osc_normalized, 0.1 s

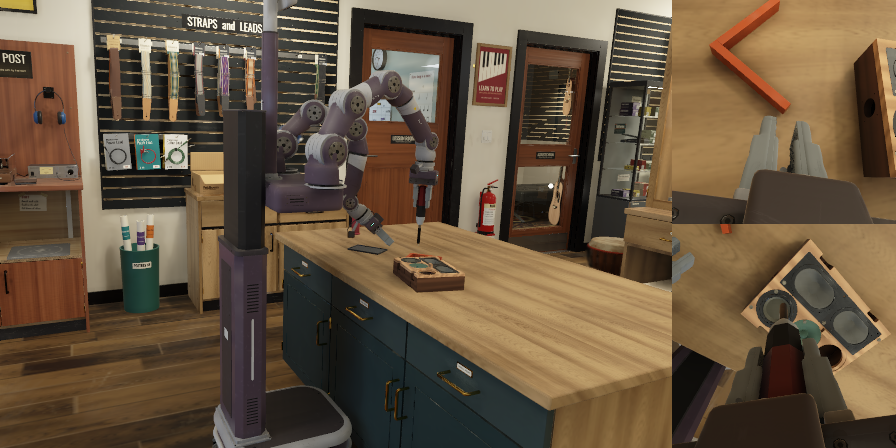R 481 -107 265, -1 2 -100, 69 -73 -2, 31. L 454 58 94, 69 -23 -69, -29 -96 4, 15. Base. Camera -626 -1690 554, 43 88 -19, 90 -43 3

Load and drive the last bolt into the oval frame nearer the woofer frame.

[0.020, -0.111, -0.012, -0.005, -0.008, -0.064, 1.00, 0.029, 0.135, -0.035, 0.014, 0.143, 0.114, 0.69, 0.000, 0.000, 0.000]
